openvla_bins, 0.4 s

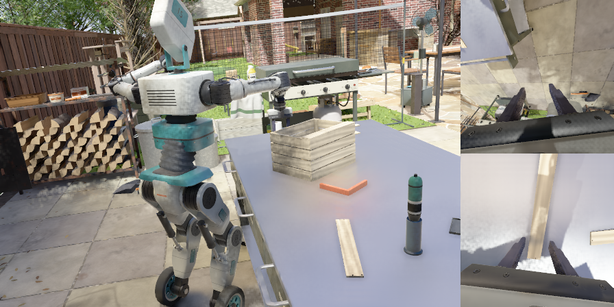R 288 -86 2147, 10 95 29, 99 -10 -2, 62. L -288 -344 2346, 30 67 68, -94 35 6, 62. Base. Camera 1380, -11 -95 -29

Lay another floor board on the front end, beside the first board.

129 139 133 128 128 128 124 128 128 128 128 128 128 124 128 128 128
